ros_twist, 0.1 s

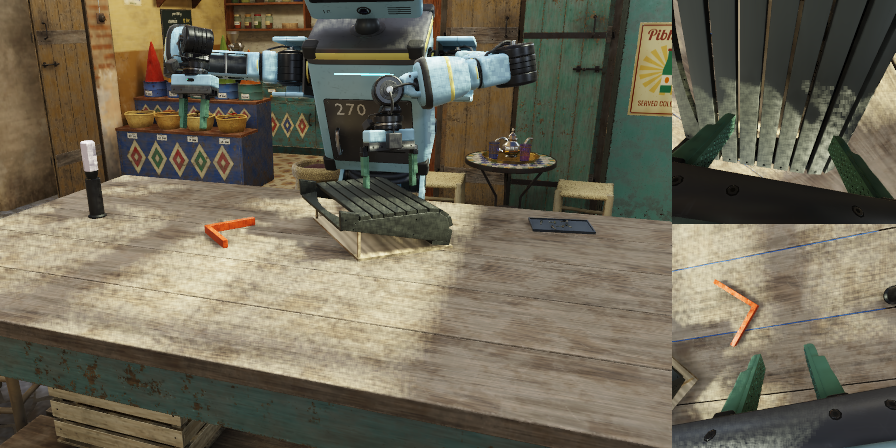R 485 -371 255, 26 0 -97, 0 -100 0, 44. L 520 147 142, 15 8 -99, -53 85 -2, 104. Base. Camera 1876 398 498, -91 -26 -32, -27 96 -1

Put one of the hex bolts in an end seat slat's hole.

right_twist: {linear: {x: 0.000, y: 0.000, z: 0.000}, angular: {x: 0.00, y: 0.00, z: 0.00}}
right_gripper: {position: 0.044}
left_twist: {linear: {x: -0.080, y: 0.053, z: -0.014}, angular: {x: 0.31, y: -0.50, z: 0.00}}
left_gripper: {position: 0.104}
cmd_vel: {linear: {x: 0.000, y: 0.000}, angular: {z: 0.00}}
